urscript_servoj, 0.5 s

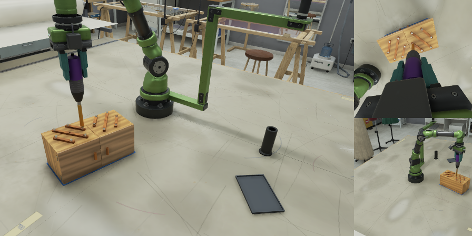R joints 34 20 49 78 -48 107 -84, 418 22 1063, 1 2 -100, 90 -43 0, 37. Camera 879 607 1348, -75 -42 -51, -52 85 6
servoj([0.5892, 0.3497, 0.8609, 1.3622, -0.8416, 1.8609, -1.4746])
rq_move(155)

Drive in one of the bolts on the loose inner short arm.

servoj([0.5954, 0.3529, 0.8721, 1.3675, -0.8433, 1.8569, -1.5459])
rq_move(182)
